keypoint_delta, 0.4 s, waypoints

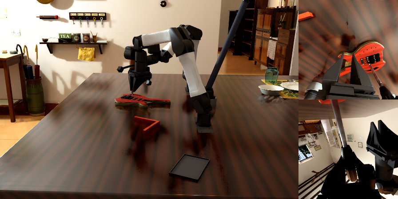R -98 332 1642, -72 8 -69, 69 1 -72, 27. L -84 391 1505, -3 100 0, -57 -2 82, 24. Camera 1262, 0 28 96, 100 -1 0

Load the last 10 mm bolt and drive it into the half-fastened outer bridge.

R500503501507500492493500507 L500500500500500500500500500
